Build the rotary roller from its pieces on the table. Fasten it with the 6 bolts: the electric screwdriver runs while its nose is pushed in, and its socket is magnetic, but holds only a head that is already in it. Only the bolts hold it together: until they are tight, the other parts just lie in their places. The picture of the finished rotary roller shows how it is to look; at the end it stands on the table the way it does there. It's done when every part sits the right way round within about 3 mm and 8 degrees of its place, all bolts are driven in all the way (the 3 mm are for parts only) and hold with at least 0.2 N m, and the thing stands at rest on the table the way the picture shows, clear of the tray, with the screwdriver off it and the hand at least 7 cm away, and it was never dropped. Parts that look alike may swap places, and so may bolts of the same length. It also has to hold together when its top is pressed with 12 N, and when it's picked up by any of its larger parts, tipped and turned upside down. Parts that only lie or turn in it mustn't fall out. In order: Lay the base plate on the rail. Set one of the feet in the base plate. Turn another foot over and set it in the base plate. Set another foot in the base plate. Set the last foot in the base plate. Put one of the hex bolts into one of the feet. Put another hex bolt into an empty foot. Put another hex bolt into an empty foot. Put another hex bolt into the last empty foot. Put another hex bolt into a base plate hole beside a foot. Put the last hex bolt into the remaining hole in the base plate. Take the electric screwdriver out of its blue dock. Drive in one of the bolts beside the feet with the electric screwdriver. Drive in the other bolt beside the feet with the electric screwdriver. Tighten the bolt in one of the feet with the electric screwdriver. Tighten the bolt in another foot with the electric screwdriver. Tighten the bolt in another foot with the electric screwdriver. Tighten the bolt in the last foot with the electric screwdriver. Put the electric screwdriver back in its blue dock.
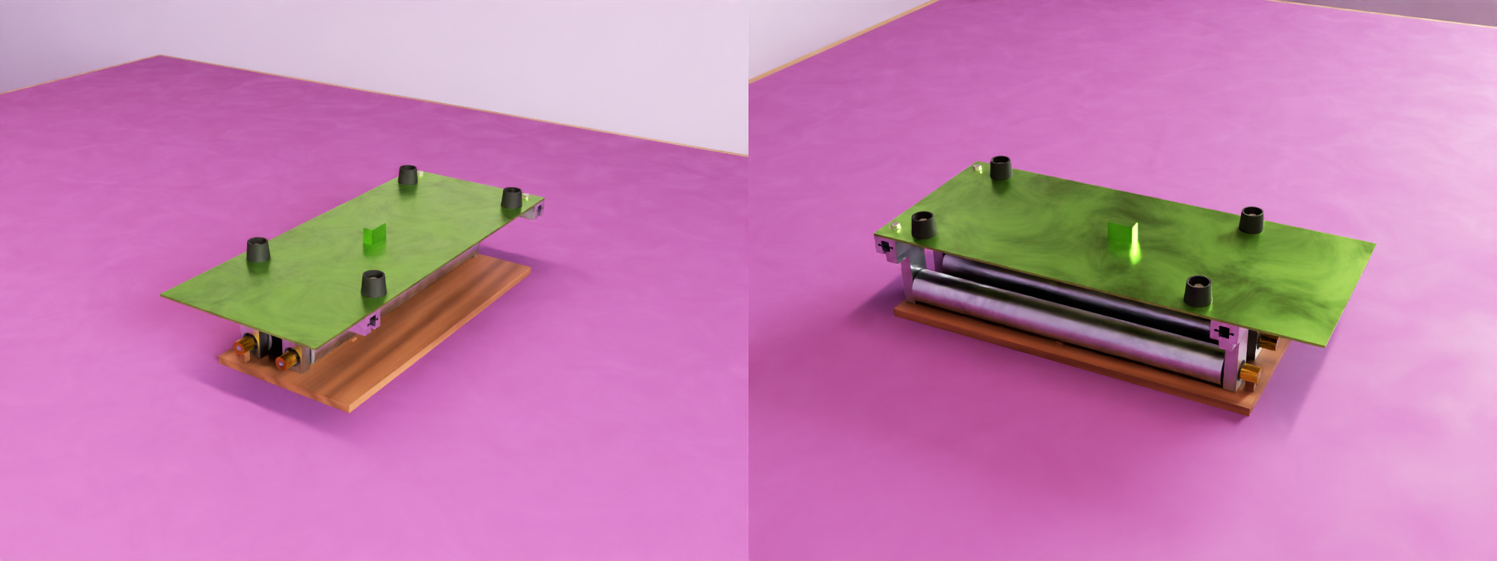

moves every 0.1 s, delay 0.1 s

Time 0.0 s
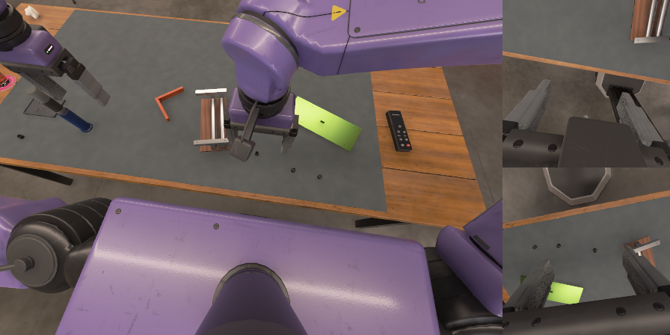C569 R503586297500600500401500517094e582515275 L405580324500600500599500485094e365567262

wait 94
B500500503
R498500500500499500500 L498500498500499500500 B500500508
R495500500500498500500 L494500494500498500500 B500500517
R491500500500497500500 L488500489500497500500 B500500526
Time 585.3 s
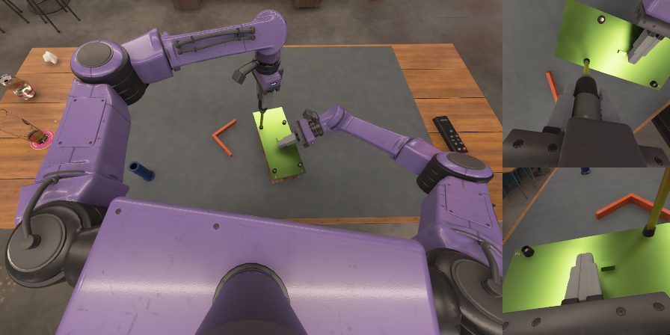C569 R526659335414548480478501597000e606594280 L509622357500600501537501407034e432565323

Re498497500 L500501501
L500500501e500503500
Re498497500 L500498501
hold
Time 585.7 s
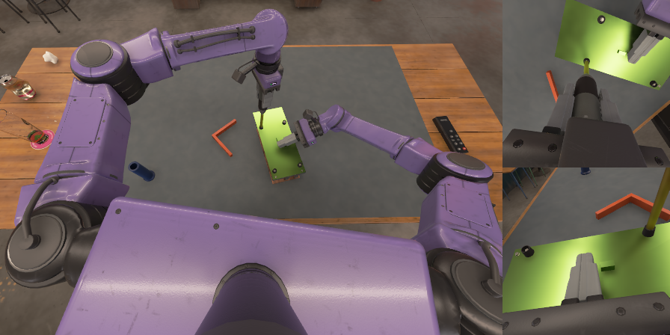C569 R526659335414548480478501597000e606594280 L509622357500600501537500407034e432565323

L500499501
hold
hold
hold
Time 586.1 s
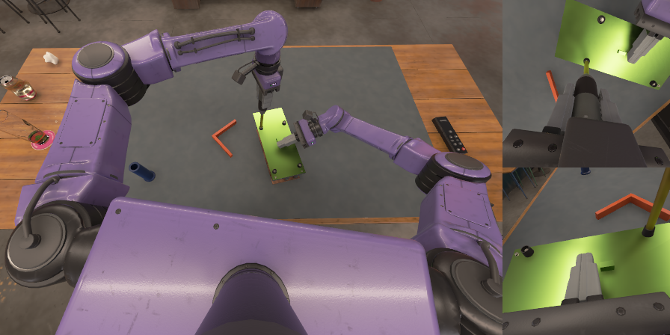C569 R526660335414548480478501597000e606595280 L509623357500600500537500407034e432565323

hold
hold
hold
hold
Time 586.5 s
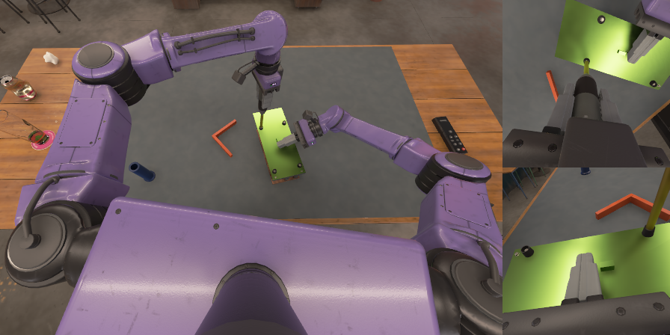C569 R526660335414547480477501597000e606595280 L509623357500600500537500407034e432565323

hold
hold
hold
hold
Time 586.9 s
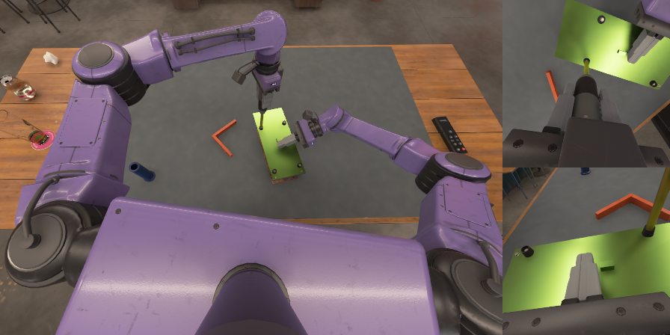C569 R526660335414547480478501597000e606595280 L509623357500600500537500407034e432565323

hold
hold
hold
hold
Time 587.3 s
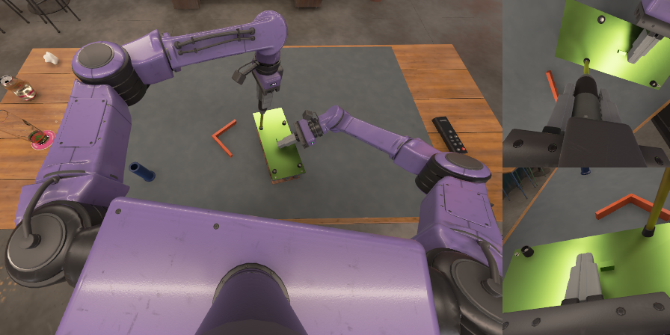C569 R526660335414547480477501597000e606595280 L509623357500600500537500407034e432565323

hold
hold
hold
L500501501
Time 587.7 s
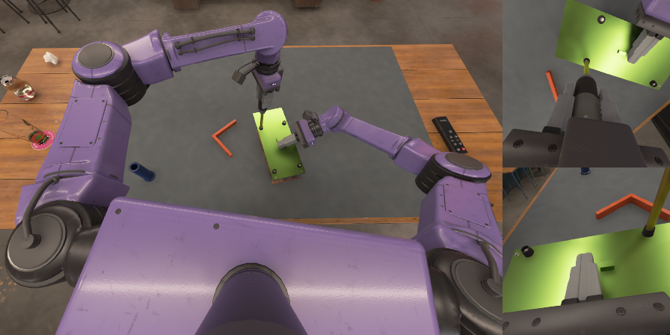C569 R526660335414547480478501597000e606595280 L509623357500600500537500407034e432565323

L500503500
L500504500
L500505500
L499506500
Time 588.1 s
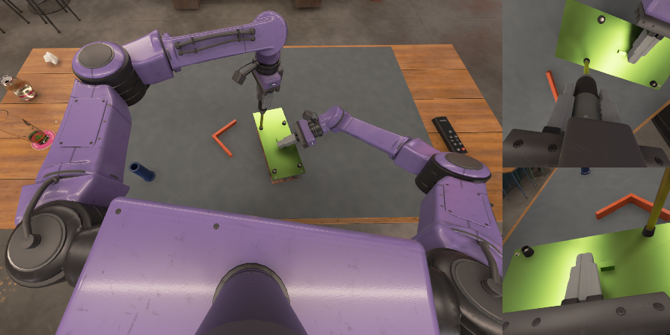C569 R526660335414548480478501597000e606595280 L509623357500600501537501407034e432565323

L499506501
L499506501
hold
hold
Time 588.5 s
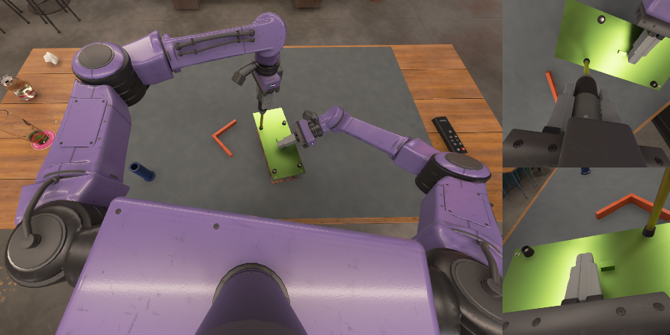C569 R526660335414548480478501597000e606595280 L509623357500600501537500407034e432566323

L499505500
hold
L500505500
L500505501e502506500
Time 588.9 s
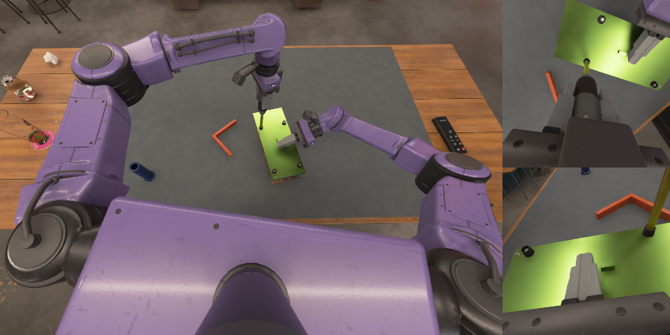C569 R526660335414548480478501597000e606595280 L509624357500600501537501407034e432566323

Re500500500
L500505501e501506500
Re498497500
Le501505500
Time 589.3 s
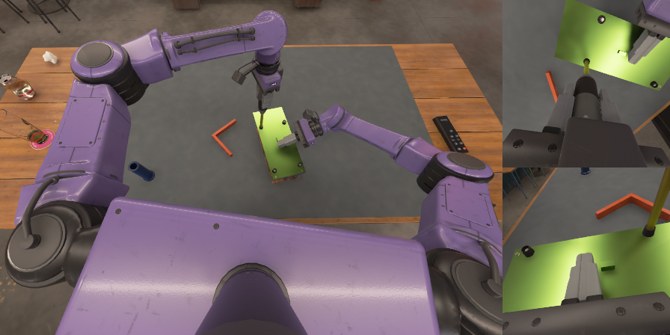C569 R526659335414548480478501597000e606594280 L509622357500600501537501407034e432565323

Re498497500 L500504501
L500506500e501505500
Re498497500
Le500505500
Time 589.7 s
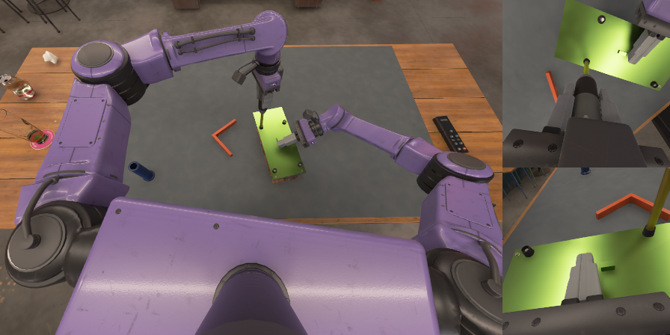C569 R526659335414548480478501597000e606594280 L509622357500600501537501407034e432565323

Re498497500
Le500506500
Re498497500 L500505501
hold
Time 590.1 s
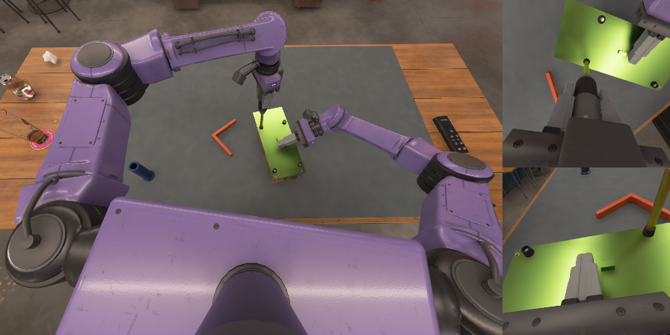C569 R526659335414548480478501597000e606594280 L509623357500600501537501407034e432565323

hold
L499505501
Le500506500
Re500500500 L499505501
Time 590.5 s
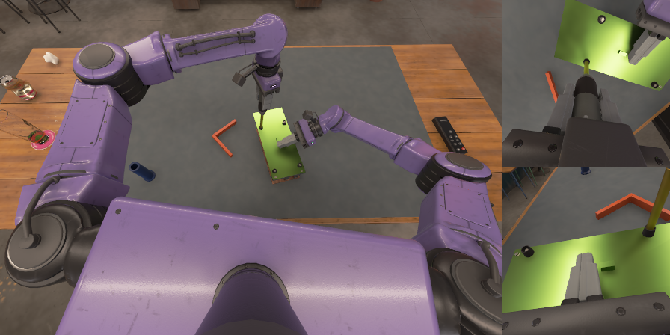C569 R526660335414548480478501597000e606595281 L509624357500600501537501407034e432566324

Le500506500
Re498497500
Le501505500
Re497497500
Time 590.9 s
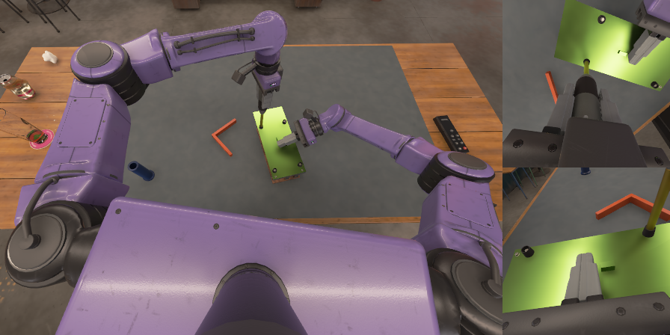C569 R526658335414548480478501597000e606594280 L509623357500600501537501407034e432565323

Le501505500
Re498497500
Le501505500
Re498497500
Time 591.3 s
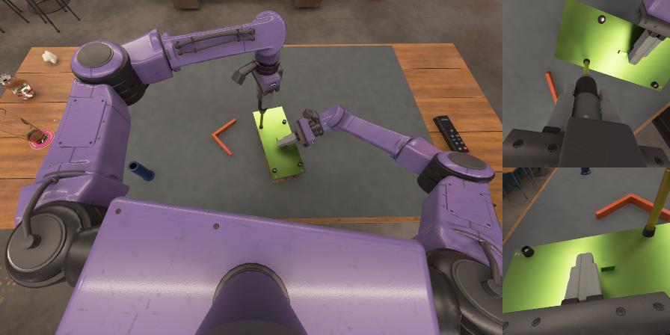C569 R526659335414548480478501597000e606594280 L509623357500600501537501407034e432565323

L500506500e501505500
Re498496500
Le501505500
Re497497500
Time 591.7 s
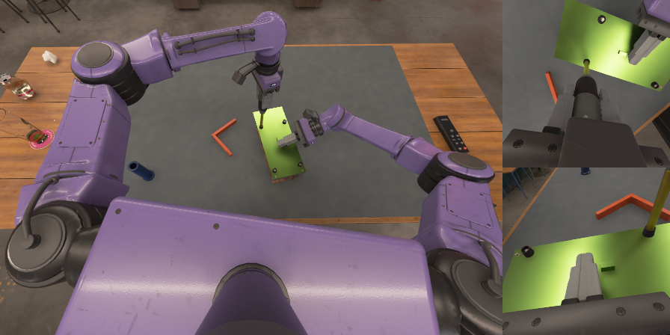C569 R526658335414548480478501597000e606594280 L509623357500600501537501407034e432565323

Le500505500
Re498497500
Le500505500
Re498497500
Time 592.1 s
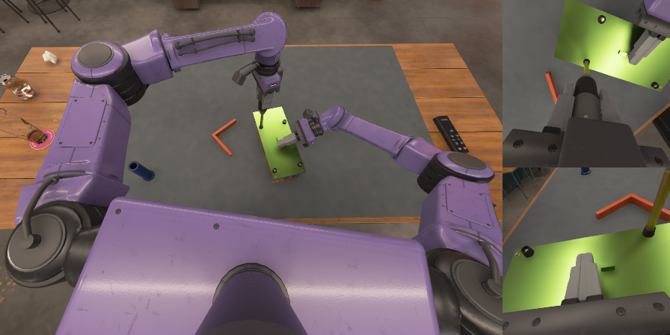C569 R526659335414548480478501597000e606594280 L509623357500600501537501407034e432565323

Le500505500
Re498497500
hold
hold
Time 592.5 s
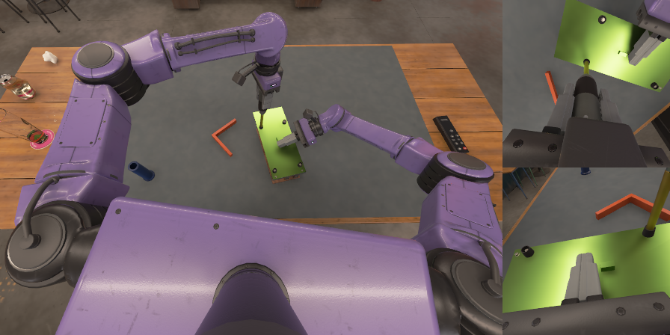C569 R526659335414548480478501597000e606594280 L509623357500600501537501407034e432566323

hold
hold
hold
hold
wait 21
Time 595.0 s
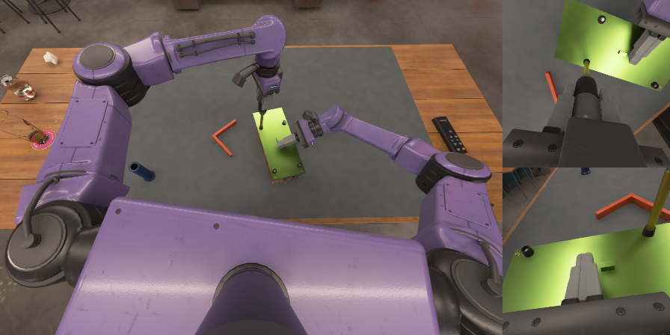C569 R526660335414548480478501597000e606595280 L509624357500600501537501407034e432566323

hold
hold
hold
hold
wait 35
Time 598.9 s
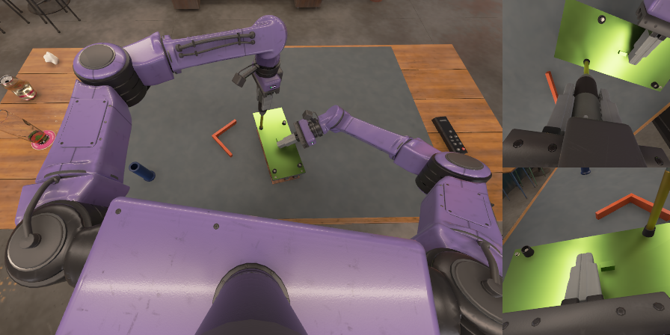C569 R526660335414548480478501597000e606595280 L509624357500600501537501407034e432566323

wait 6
L500502500
L500500500e501503500
Re500500500 L500498500
L500497500e500502500
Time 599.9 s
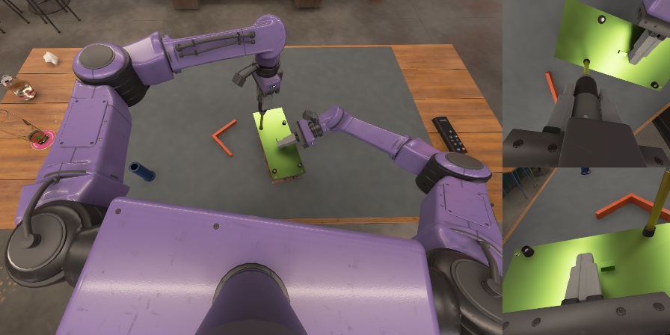C569 R526660335414548480478501597000e606594280 L509624357500600501537501407034e432566323

L500496500
L500495501
L500492500
L501486501
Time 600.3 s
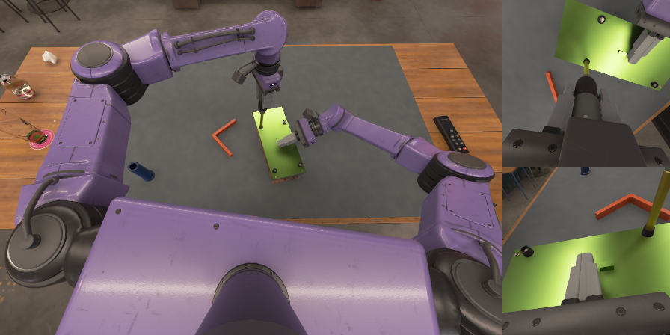C569 R525658335414547480478501597000e606594280 L509622356500600501537501407034e432565323

L503481501
L510474504
L519469507
L533470510e539487499
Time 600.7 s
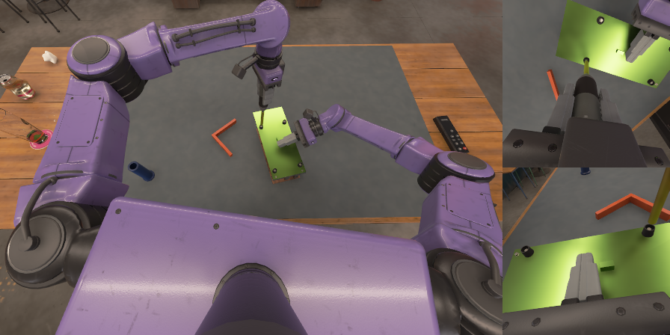C569 R526659335414548480478501597000e606594280 L509617357500600500537500407034e433562323

Re498498500 L546475512
L553487513
L552500512
L542511510e552510490
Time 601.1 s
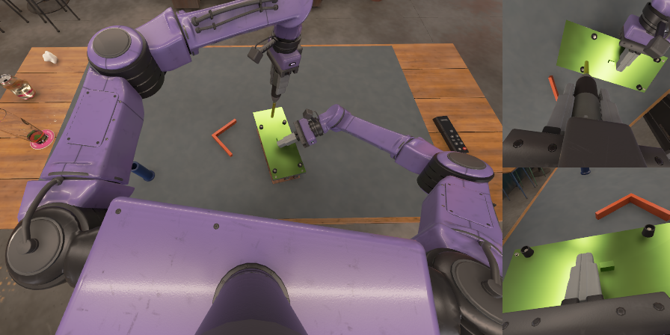C569 R526659335414548480478501597000e606594280 L521610360500600500537500407034e447559322

L529515508
L517512505
hold
hold
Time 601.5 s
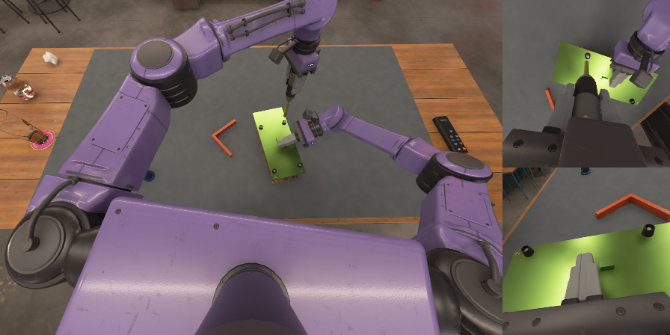C569 R525659335414547480478501597000e606594280 L532613363500600500537500407034e461562319

hold
hold
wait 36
L500502500
L500506499
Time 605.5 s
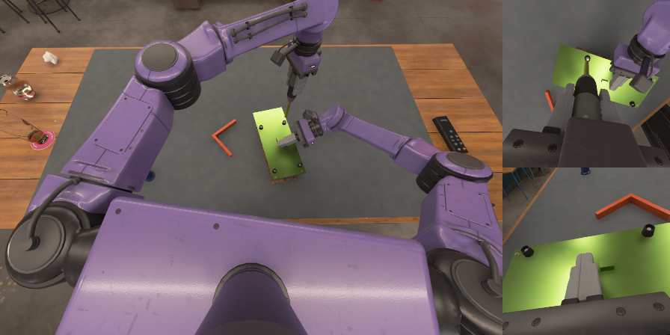C569 R526659335414547480478501597000e606594280 L533614363500600501537500407034e462562319

L500510499
L500513498
L500513498
L500512498
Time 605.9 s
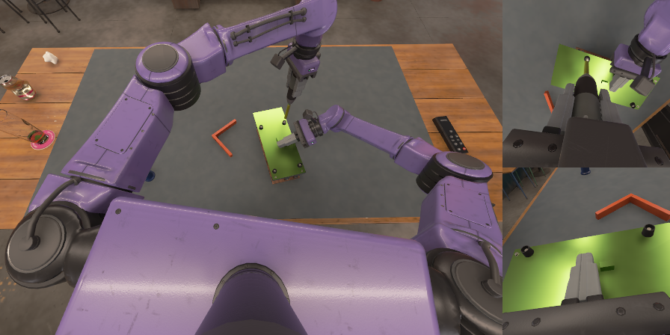C569 R526659335414547480478501597000e606594280 L533617362500600501537501407034e461563319

L500509499
L500507500
L500505501
L500504501
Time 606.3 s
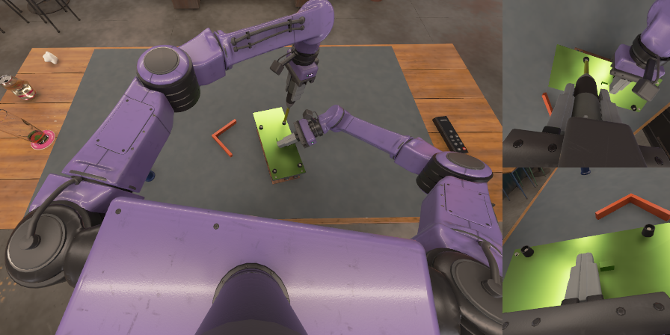C569 R526659335414547480478501597000e606594280 L533620362500600500537500407034e461565319

L500503501
L500502502
L500502503
L499501503
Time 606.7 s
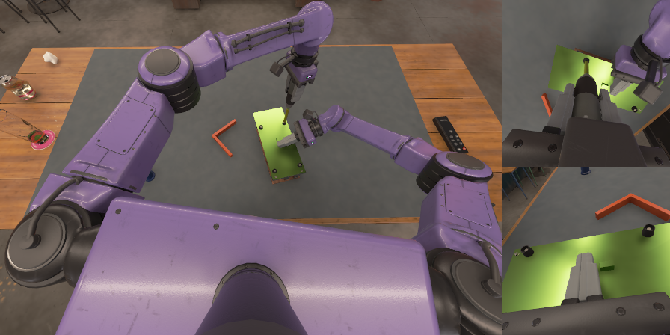C569 R526659335414547480478501597000e606594280 L533621362500600501537500407034e461565319

hold
L500500501
L500501501
L501504500
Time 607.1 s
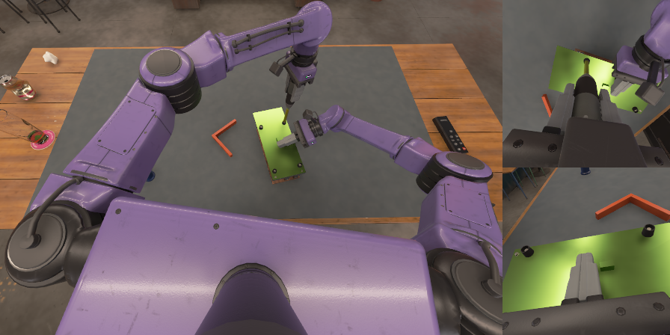C569 R526659335414547480478501597000e606594280 L533622363500600500537500407034e461566319

L501505500
L501506501
L500506501
hold
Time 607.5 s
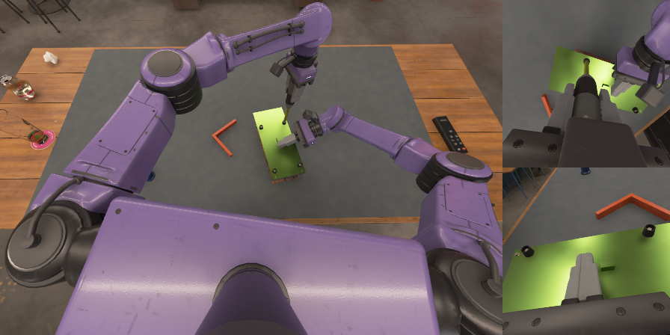C569 R526659335414548480478501597000e606594281 L533622363500600500537500407034e462566319

L500505501
hold
hold
L500505500
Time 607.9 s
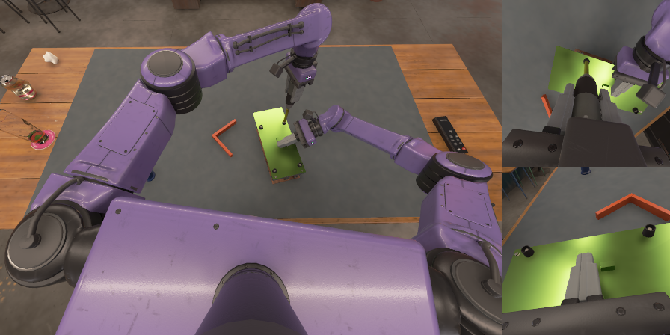C569 R526659335414548480478501597000e606594281 L533623363500600500537500407034e462566319

hold
hold
L500503501
L500501501
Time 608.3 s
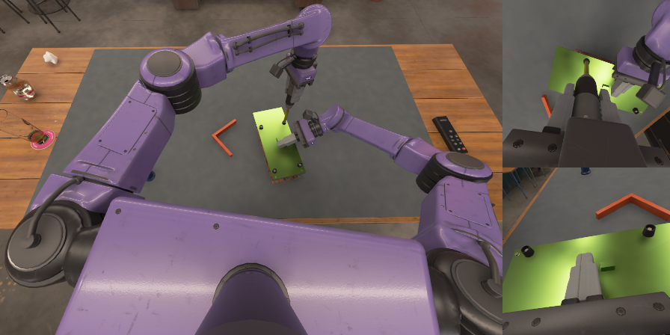C569 R526659335414548480478501597000e606594281 L533623363500600501537501407034e461566320

L500499501
L500498501
hold
L500499500
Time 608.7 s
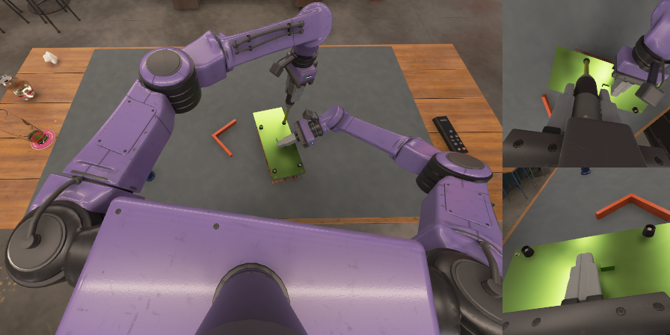C569 R526659335414547480477501597000e606594280 L533622363500600501537500407034e461565319

hold
hold
hold
hold
hold
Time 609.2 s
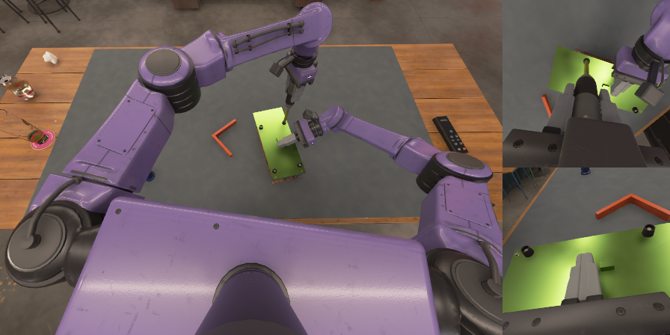C569 R525659335414547480477501597000e606594280 L533622362500600501537501407034e461565319

hold
hold
hold
hold
